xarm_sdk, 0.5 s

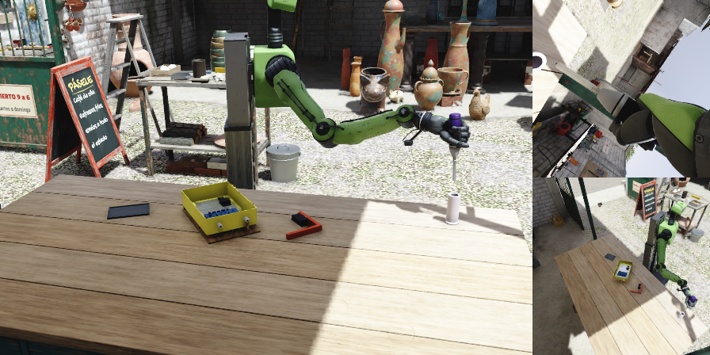R 636 -673 1055, 26 -96 -9, 96 27 -8, 0, tips 36 63 104, 20 35 73, 5 35 72, -9 31 68. Base. Camera 45 -2305 1590, -2 93 -37, 100 1 -3
arm.set_servo_cartesian([636.3, -673.5, 1055.4, -138.9, 83.3, 146.6])
arm.set_gripper_position(0)
arm.move_thumb(36.3, 62.9, 103.8)
arm.move_index(19.7, 35.3, 73.1)
arm.move_middle(5.4, 34.7, 71.8)
arm.move_ring(-9.0, 30.6, 67.6)
base.move(0.0, 0.0, 0.0)

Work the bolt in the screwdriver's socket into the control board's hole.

arm.set_servo_cartesian([636.8, -671.6, 1055.0, -141.4, 82.9, 144.2])
arm.move_thumb(34.2, 74.6, 96.5)
arm.move_index(20.9, 44.6, 51.3)
arm.move_middle(6.3, 43.0, 49.9)
arm.move_ring(-9.2, 41.7, 45.7)
